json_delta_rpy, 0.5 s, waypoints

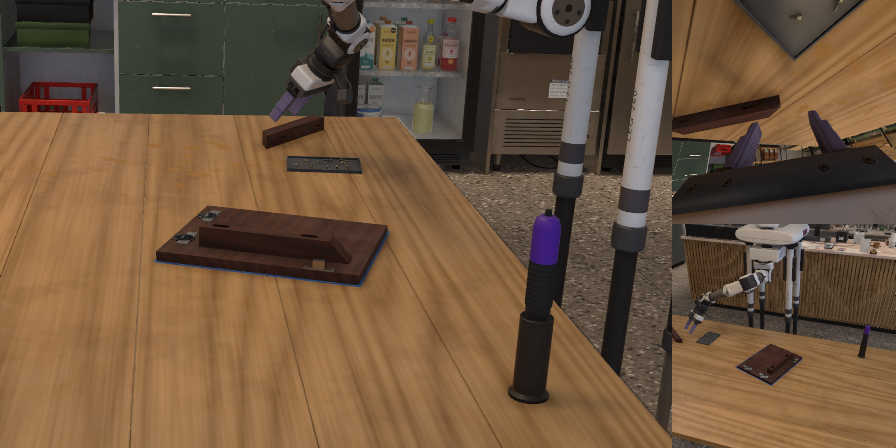R 656 -367 89, 50 -37 -79, 60 80 0, 66. Base. Camera 886 1872 591, -14 -94 -31, -99 14 5

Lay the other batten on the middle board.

{"arm": {"position": {"x": -7.6, "y": -46.6, "z": -8.2}, "rotation": {"roll": 1.6, "pitch": 2.5, "yaw": -34.2}}, "base": {"forward": 0.0, "left": 0.2, "turn_left": 0.0}}
